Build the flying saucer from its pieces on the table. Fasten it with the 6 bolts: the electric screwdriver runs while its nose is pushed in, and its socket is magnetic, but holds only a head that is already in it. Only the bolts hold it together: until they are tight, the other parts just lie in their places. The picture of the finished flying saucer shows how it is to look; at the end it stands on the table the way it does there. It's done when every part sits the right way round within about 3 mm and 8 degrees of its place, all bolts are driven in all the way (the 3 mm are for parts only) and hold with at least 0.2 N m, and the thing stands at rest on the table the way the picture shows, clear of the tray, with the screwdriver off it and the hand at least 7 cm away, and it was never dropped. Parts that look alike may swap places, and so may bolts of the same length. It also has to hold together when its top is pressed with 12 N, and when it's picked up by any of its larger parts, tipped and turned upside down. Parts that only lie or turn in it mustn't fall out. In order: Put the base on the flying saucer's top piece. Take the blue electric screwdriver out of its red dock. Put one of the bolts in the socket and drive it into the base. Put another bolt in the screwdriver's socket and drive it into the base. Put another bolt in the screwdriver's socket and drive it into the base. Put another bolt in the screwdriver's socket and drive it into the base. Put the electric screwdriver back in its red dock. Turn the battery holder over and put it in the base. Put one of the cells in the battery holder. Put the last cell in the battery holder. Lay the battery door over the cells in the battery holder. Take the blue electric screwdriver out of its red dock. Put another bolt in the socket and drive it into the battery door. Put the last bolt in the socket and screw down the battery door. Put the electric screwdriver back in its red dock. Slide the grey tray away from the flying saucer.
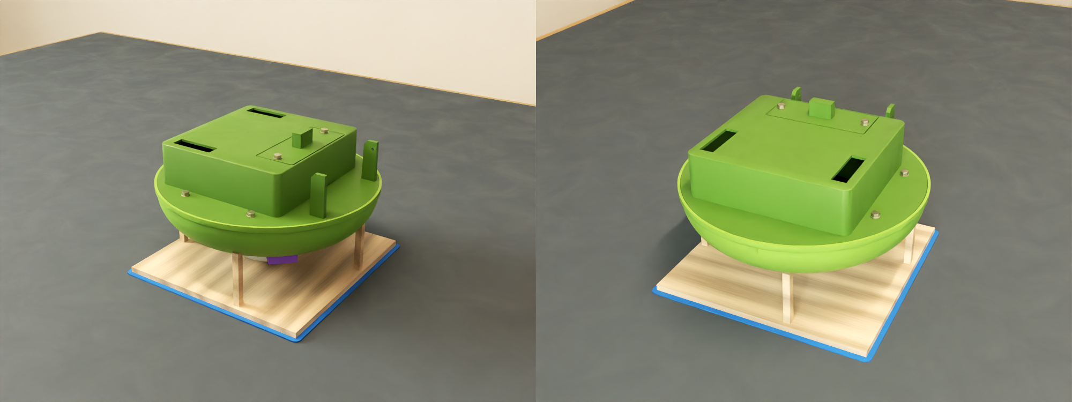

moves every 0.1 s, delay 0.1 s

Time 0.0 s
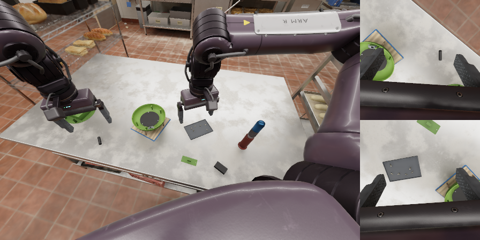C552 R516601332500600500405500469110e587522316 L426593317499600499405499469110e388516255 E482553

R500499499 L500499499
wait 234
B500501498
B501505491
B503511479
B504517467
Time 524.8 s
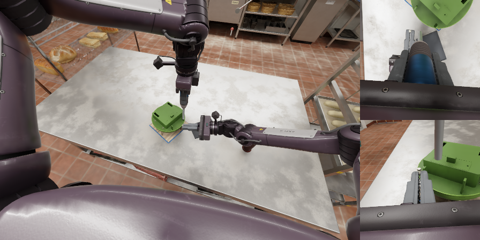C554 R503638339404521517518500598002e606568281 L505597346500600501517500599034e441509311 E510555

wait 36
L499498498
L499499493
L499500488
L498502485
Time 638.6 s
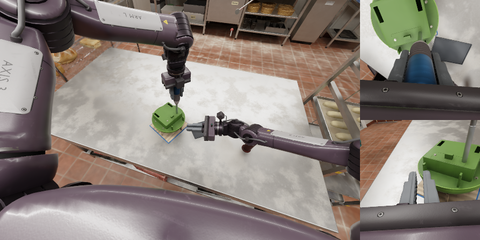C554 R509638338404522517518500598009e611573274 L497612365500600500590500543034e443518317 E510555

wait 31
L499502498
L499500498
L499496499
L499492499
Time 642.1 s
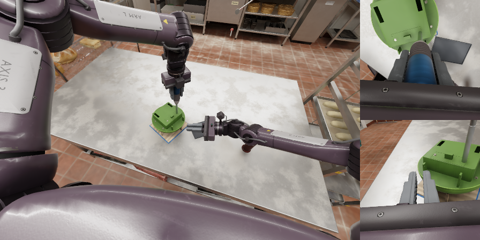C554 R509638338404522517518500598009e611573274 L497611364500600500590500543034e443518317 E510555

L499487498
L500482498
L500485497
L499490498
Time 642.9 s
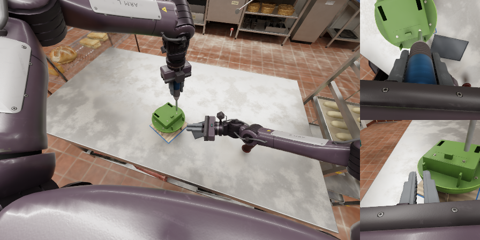C554 R508638338404522517518500598009e611573274 L497604364500600500590500543034e442514314 E510555

hold
hold
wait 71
R501500500499500499500
R504503502496501496500
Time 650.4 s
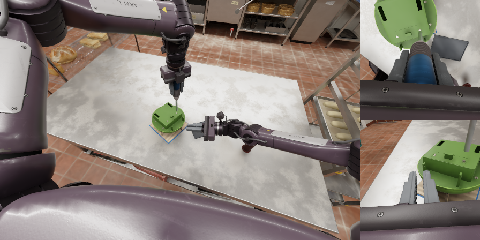C554 R509638338404522517518500598009e611573274 L497605364500600500590500543034e442514315 E510555

R509508505492502492503
R516513509485504486500
R524519514479507480500
R530524518476511475500
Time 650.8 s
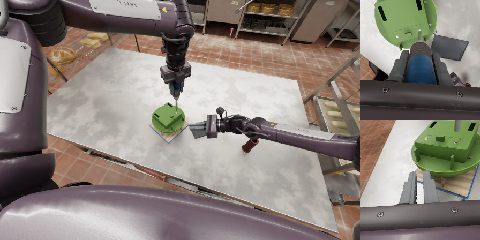C554 R516644343412545516526517595012e611566277 L497605364500600500590500543034e442514315 E510555

R534526520475514472500
R536526520475517471500
R536525519477519471500
R537524519481521470500
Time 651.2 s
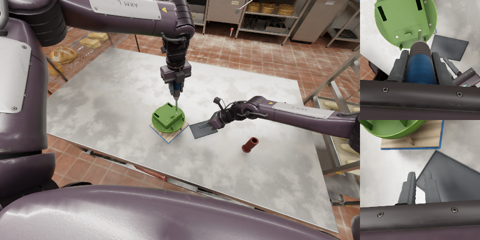C554 R530655351438578511554532577012e606559283 L497605364500600500590500543034e442514314 E510555

R537523519483522470500
R536522517486523470500
R532520515490521472500
R524517511494517478500
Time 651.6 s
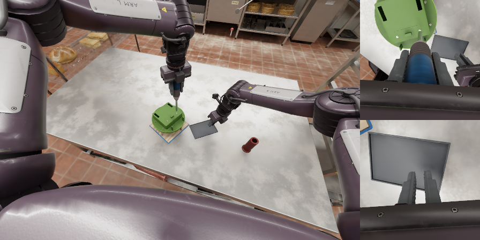C555 R547665359481598503587516546012e589556295 L497605364500600500590500543034e442514314 E510555

R516514507497512485500
R508511503498506492500
R503508500499502497500
R501505499
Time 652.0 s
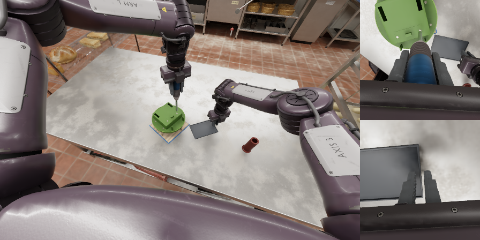C555 R553671362500600500595501532012e573561300 L497605364500600500590500543034e443514314 E510555

R500504498501500499488
hold
hold
hold
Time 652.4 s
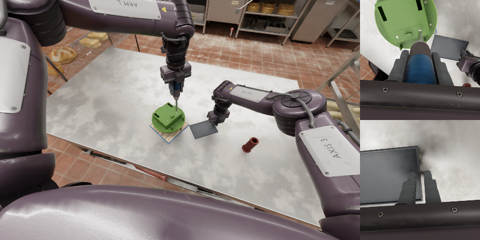C555 R553673363501600500595499532012e572563300 L497605364500600500590500543034e442514314 E510555

hold
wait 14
R501498497
R503498497
R506498497
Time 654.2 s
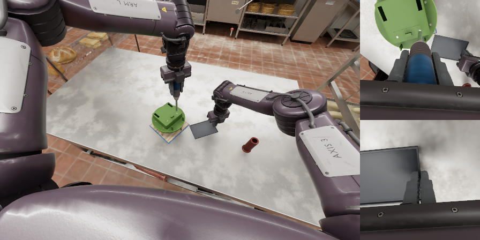C555 R553673362501600500595499532003e572562300 L497605364500600500590500543034e443514314 E510555

R510499496
R515499495
R519498495
R521498495
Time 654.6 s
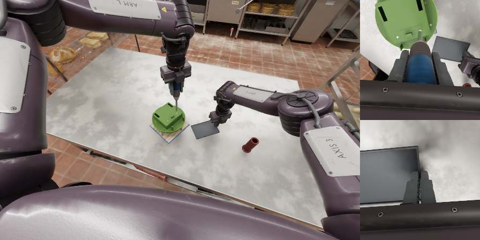C555 R557673362500600500595500531003e575562300 L497605364500600500590500543034e443514314 E510555

R523498494
R521498494
R517499494
R514499495
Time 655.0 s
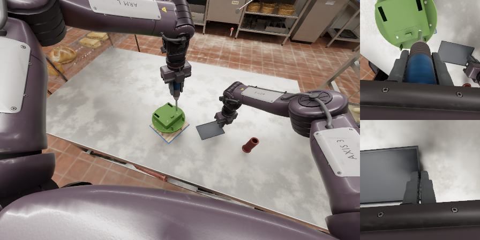C555 R564673360500600500595500531003e580561298 L497605364500600500590500543034e443514314 E510555

R511499496
R508499497
hold
hold
